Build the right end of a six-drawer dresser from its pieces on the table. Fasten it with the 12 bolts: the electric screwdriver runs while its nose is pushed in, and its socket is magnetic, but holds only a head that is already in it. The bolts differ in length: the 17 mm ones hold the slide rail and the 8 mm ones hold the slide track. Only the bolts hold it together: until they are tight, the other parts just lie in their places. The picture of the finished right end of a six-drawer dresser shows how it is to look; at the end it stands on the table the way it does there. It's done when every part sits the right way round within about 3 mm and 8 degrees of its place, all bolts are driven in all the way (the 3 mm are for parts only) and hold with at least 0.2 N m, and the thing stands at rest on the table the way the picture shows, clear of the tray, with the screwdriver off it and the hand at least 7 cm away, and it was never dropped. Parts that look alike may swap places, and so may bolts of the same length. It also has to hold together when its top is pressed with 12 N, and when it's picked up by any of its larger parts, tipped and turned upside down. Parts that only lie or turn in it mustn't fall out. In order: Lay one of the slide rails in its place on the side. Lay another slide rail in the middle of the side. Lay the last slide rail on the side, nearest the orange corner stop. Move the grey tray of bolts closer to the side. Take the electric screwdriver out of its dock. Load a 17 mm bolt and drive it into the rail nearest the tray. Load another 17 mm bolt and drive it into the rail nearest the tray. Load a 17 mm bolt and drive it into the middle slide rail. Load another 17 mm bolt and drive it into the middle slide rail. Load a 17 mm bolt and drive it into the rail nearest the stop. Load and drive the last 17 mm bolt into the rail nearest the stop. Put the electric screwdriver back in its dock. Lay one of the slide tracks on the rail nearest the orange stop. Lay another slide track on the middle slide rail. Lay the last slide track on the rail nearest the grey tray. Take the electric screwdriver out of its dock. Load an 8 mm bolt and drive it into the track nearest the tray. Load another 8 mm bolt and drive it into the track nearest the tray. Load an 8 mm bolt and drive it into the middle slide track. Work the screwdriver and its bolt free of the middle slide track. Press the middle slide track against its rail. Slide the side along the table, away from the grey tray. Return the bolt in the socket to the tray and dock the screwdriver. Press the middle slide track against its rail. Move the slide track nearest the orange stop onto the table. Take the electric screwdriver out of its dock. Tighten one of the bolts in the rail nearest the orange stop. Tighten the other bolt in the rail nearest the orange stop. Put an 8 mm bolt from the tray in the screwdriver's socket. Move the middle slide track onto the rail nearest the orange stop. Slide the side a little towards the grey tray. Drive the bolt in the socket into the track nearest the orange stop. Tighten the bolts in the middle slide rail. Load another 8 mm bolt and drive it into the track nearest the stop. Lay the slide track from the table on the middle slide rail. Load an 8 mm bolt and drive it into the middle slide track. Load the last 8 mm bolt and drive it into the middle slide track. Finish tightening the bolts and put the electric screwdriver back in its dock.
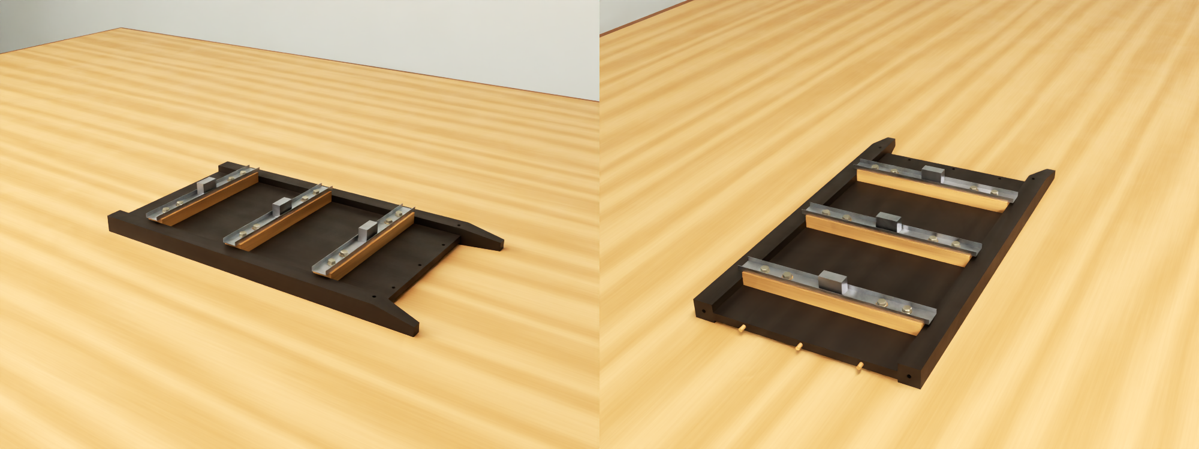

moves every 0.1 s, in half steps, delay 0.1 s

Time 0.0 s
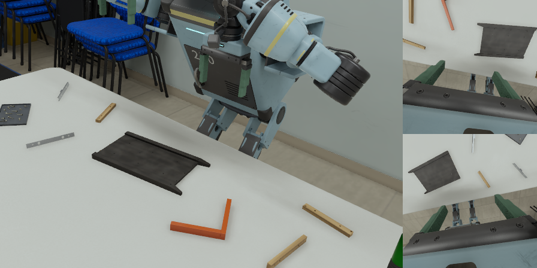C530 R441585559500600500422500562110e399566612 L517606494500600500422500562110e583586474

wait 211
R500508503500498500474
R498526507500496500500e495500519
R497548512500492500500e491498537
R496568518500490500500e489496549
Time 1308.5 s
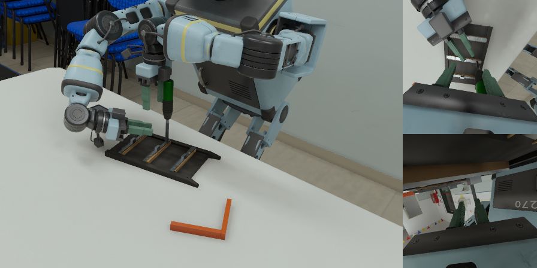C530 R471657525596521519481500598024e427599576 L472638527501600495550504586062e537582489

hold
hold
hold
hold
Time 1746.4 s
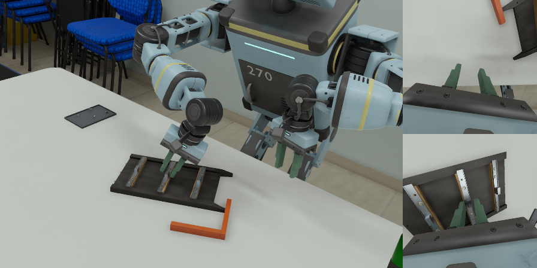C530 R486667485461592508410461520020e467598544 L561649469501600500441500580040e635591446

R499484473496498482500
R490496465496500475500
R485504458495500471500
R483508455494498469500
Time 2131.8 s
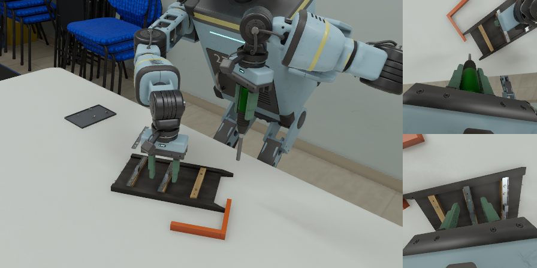C530 R483666477500600500402500519050e466603551 L530615475500600500447500585031e605577469

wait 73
R501500502500500500467
R501496514500502500500
R502494529
R506492536500502500500
R511494537
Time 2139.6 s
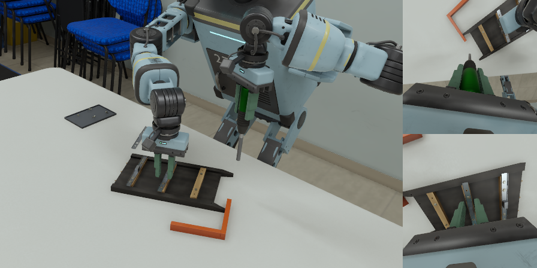C530 R484666480500600500402500520017e462602553 L530615475500600500447500585031e605577469

R508500527500502500500
R504510515
R502510506
hold
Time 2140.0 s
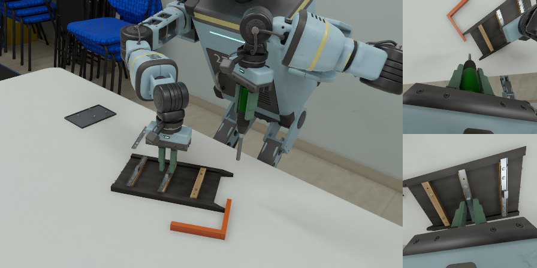C530 R485666486500600500402500521017e456602556 L530615475500600500447500585031e605577469

hold
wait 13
R500502500
R500506500
R501510502
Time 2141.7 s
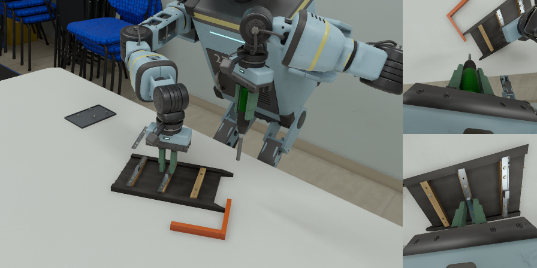C530 R485666486500600500402500521017e456603556 L530615475500600500447500585031e605577469

R503510500
R503508500
R500506500
R498506501
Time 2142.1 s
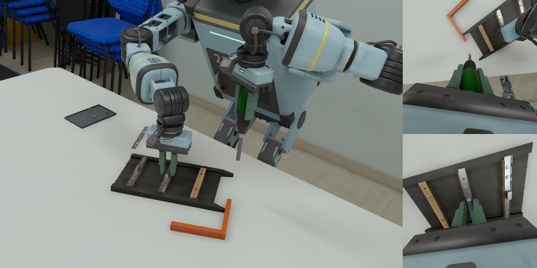C530 R486668486500600500402500521017e456604556 L530615475500600500447500585031e605577469

hold
hold
R500500500500500500497
R500500500500500500509
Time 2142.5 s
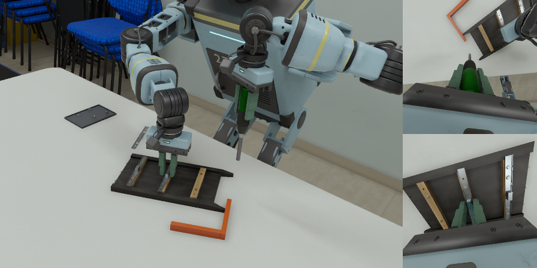C530 R486669486500600500402500521017e456604556 L530615475500600500447500585031e605577469

R500500500500500500497
hold
hold
R500500500500500500497
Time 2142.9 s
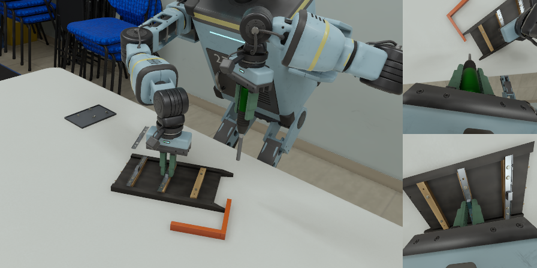C530 R486669486500600500402500521011e456604556 L530615475500600500447500585031e605577469

hold
hold
hold
hold
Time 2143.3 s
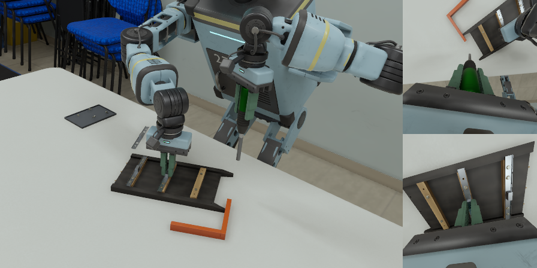C530 R486669486500600500402500521008e456604556 L530615475500600500447500585031e605577469

hold
hold
hold
hold
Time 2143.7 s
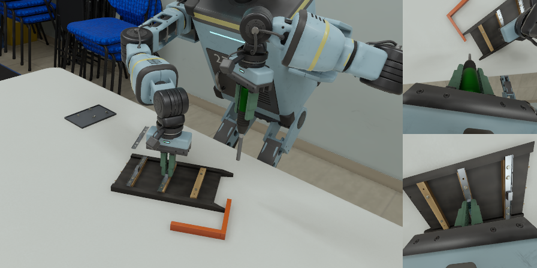C530 R486669486500600500402500521008e456604556 L530615475500600500447500585031e605577469

hold
hold
hold
hold
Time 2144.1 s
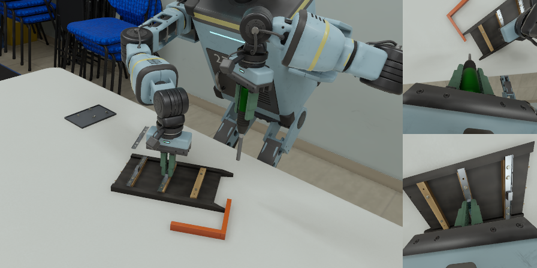C530 R486669486500600500402500521008e456604556 L530615475500600500447500585031e605577469

hold
hold
hold
hold
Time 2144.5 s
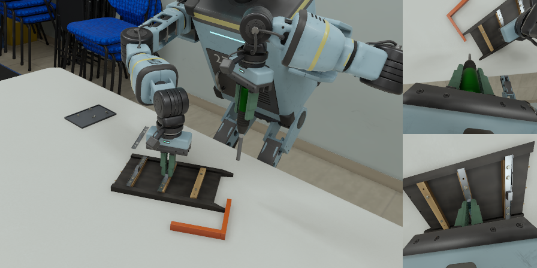C530 R486669486500600500402500521008e456604556 L530615475500600500447500585031e605577469

hold
hold
hold
hold
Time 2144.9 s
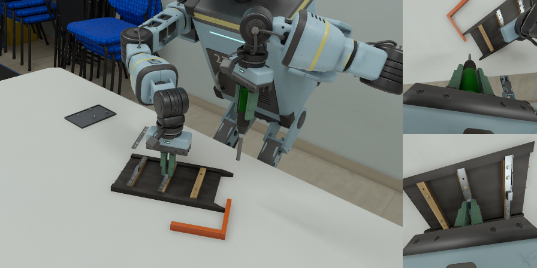C530 R486669486500600500402500521008e456604556 L530615475500600500447500585031e605577469

hold
hold
hold
hold
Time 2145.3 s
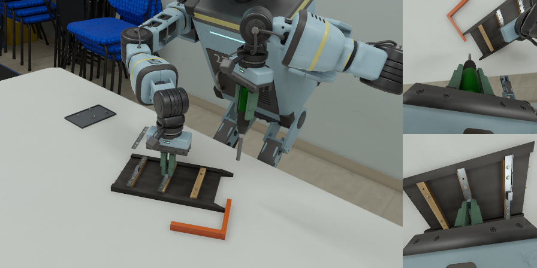C530 R486669486500600500402500521008e456604556 L530615475500600500447500585031e605577469

hold
hold
hold
hold
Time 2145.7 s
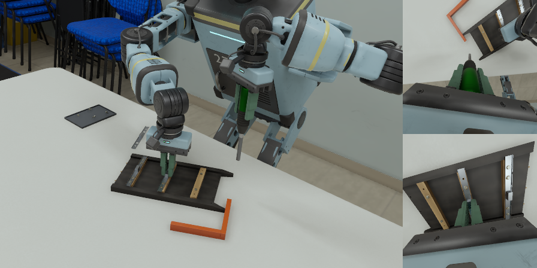C530 R486669486500600500402500521008e456604556 L530615475500600500447500585031e605577469

hold
hold
hold
hold
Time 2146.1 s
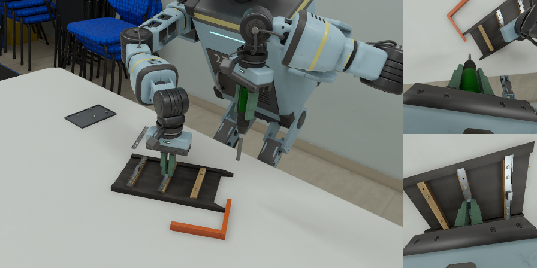C530 R486669486500600500402500521008e456604556 L530615475500600500447500585031e605577469

hold
hold
hold
hold
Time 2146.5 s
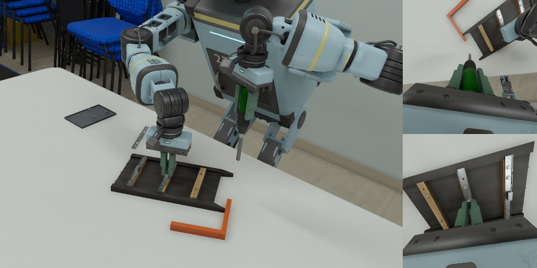C530 R486669486500600500402500521008e456604556 L530615475500600500447500585031e605577469

hold
hold
hold
hold
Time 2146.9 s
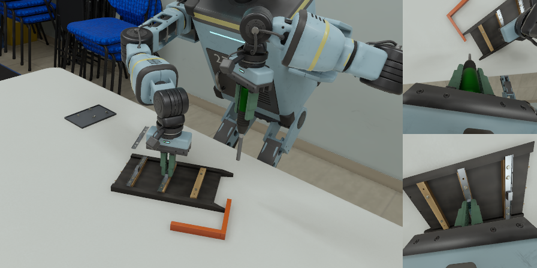C530 R486669486500600500402500521008e456604556 L530615475500600500447500585031e605577469

hold
hold
hold
hold
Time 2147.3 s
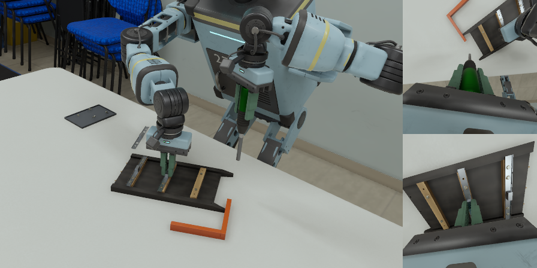C530 R486669486500600500402500521008e456604556 L530615475500600500447500585031e605577469

hold
hold
hold
hold
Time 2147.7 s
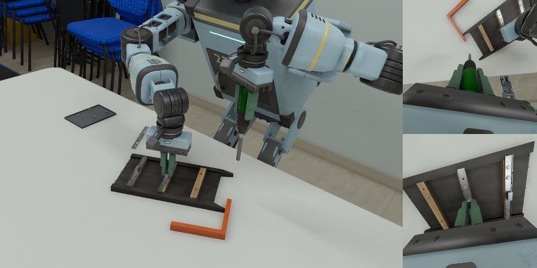C530 R486669486500600500402500521008e456604556 L530615475500600500447500585031e605577469

hold
hold
hold
hold
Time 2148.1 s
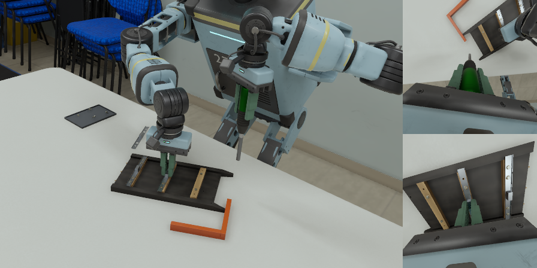C530 R486669486500600500402500521008e456604556 L530615475500600500447500585031e605577469

hold
hold
hold
hold
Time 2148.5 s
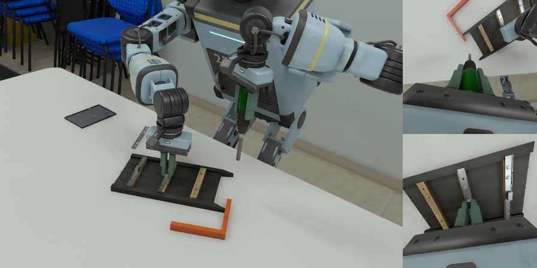C530 R486669486500600500402500521008e456604556 L530615475500600500447500585031e605577469

hold
hold
hold
hold
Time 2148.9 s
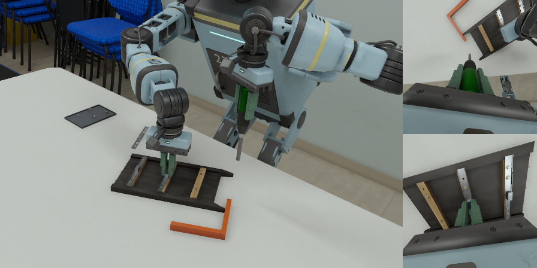C530 R486669486500600500402500521008e456604556 L530615475500600500447500585031e605577469

hold
R500498500
hold
R500496500
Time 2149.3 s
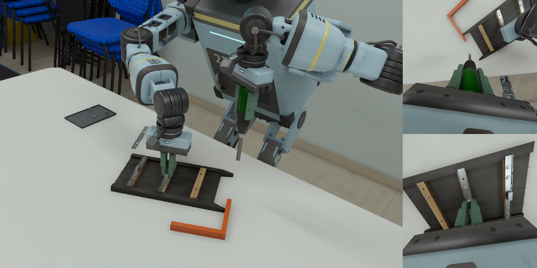C530 R486669486500600500402500521008e456604556 L530615475500600500447500585031e605577469

R500494500
R500494500
R500494500
hold
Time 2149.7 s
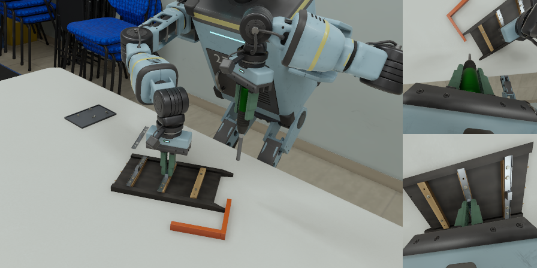C530 R486669486500600500402500521008e456604556 L530615475500600500447500585031e605577469

R501496502
hold
hold
hold
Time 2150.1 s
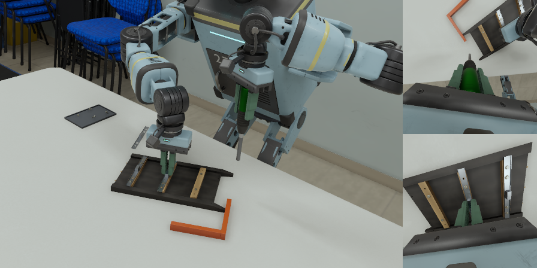C530 R486668486500600500402500521008e456604556 L530615475500600500447500585031e605577469

R500498500
hold
hold
hold
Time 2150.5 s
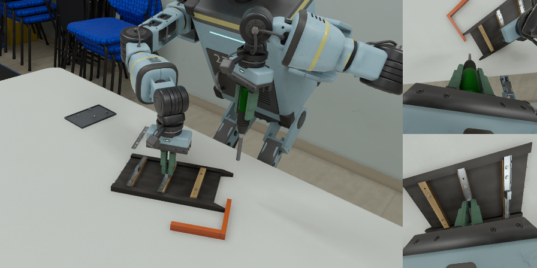C530 R486668486500600500402500521008e456604556 L530615475500600500447500585031e605577469

hold
hold
hold
hold
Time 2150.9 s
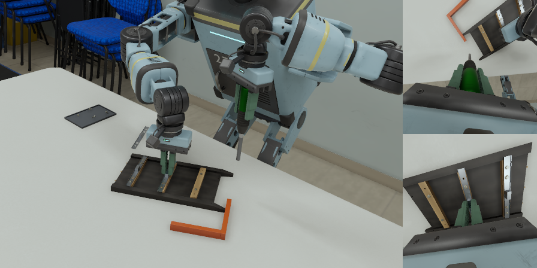C530 R486668486500600500402500521008e456604556 L530615475500600500447500585031e605577469

hold
hold
hold
hold
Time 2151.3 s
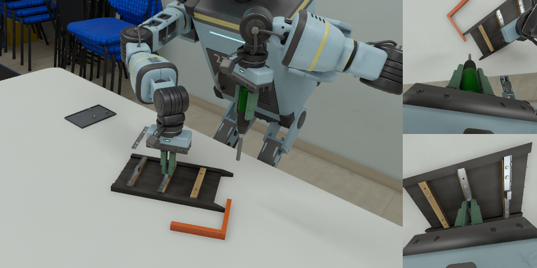C530 R486668486500600500402500521008e456604556 L530615475500600500447500585031e605577469

hold
hold
hold
hold
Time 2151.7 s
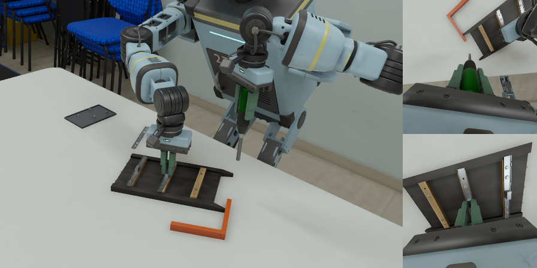C530 R486668486500600500402500521008e456604556 L530615475500600500447500585031e605577469

hold
hold
hold
hold
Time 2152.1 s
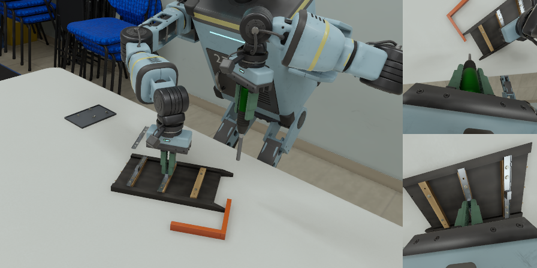C530 R486668486500600500402500521008e456604556 L530615475500600500447500585031e605577469

hold
hold
hold
hold
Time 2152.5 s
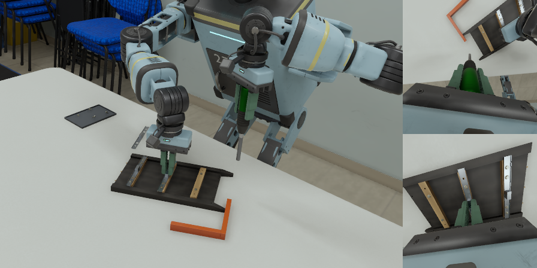C530 R486668486500600500402500521008e456604556 L530615475500600500447500585031e605577469

hold
hold
hold
hold
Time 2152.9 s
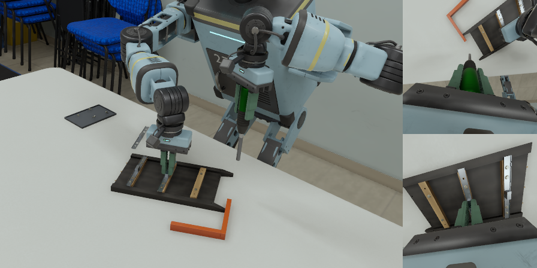C530 R486668486500600500402500521008e456604556 L530615475500600500447500585031e605577469

hold
hold
hold
hold
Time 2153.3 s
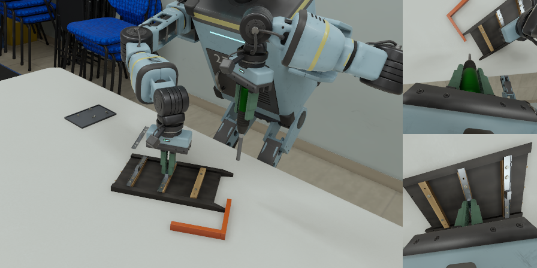C530 R486668486500600500402500521008e456604556 L530615475500600500447500585031e605577469

hold
hold
hold
hold
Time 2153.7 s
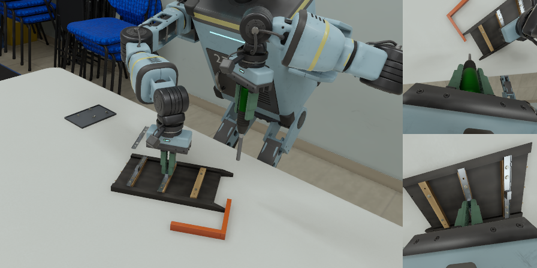C530 R486668486500600500402500521008e456604556 L530615475500600500447500585031e605577469

hold
hold
hold
hold
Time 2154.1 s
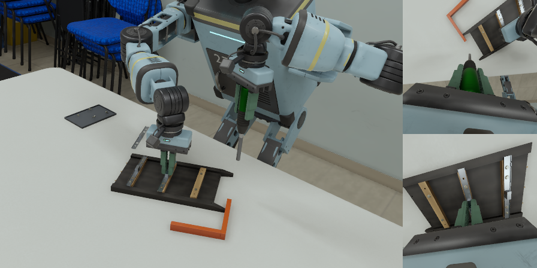C530 R486668486500600500402500521008e456604556 L530615475500600500447500585031e605577469

hold
hold
hold
hold
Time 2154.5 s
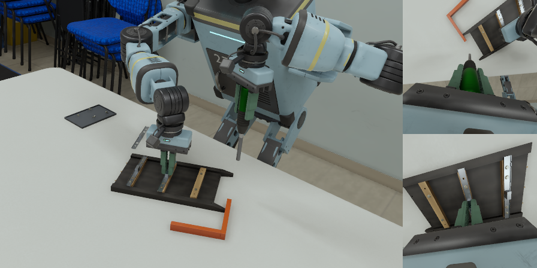C530 R486668486500600500402500521008e456604556 L530615475500600500447500585031e605577469

hold
hold
hold
hold
